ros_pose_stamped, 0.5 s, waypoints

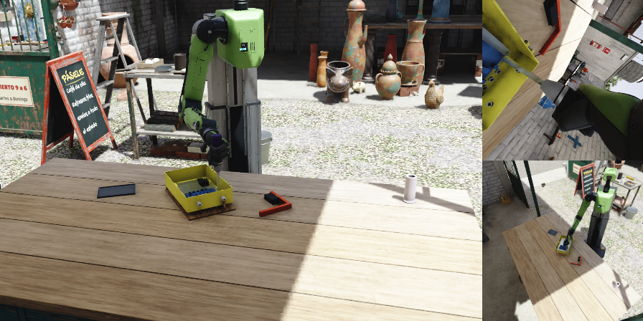R 617 -331 962, 74 -66 -13, 65 75 -13, 0, tips 36 64 102, 20 35 73, 5 35 72, -9 30 67. Base. Camera 2179 -751 1590, -88 30 -37, 33 94 -3
pose: {position: {x: 0.6172, y: -0.3313, z: 0.9616}, orientation: {x: 0.225, y: 0.719, z: -0.275, w: 0.598}}
gripper: {position: 0.0000}
thumb: {thumb_x: 0.0359, thumb_y: 0.0640, thumb_z: 0.1025}
index: {index_x: 0.0196, index_y: 0.0352, index_z: 0.0728}
middle: {middle_x: 0.0053, middle_y: 0.0347, middle_z: 0.0716}
ring: {ring_x: -0.0090, ring_y: 0.0298, ring_z: 0.0670}
base: {forward: 0.0000, left: 0.0000, turn_left: 0.000}

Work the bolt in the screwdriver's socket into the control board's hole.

pose: {position: {x: 0.6161, y: -0.3300, z: 0.9618}, orientation: {x: 0.225, y: 0.721, z: -0.274, w: 0.596}}
thumb: {thumb_x: 0.0333, thumb_y: 0.0739, thumb_z: 0.0967}
index: {index_x: 0.0209, index_y: 0.0446, index_z: 0.0513}
middle: {middle_x: 0.0060, middle_y: 0.0437, middle_z: 0.0512}
ring: {ring_x: -0.0105, ring_y: 0.0435, ring_z: 0.0532}
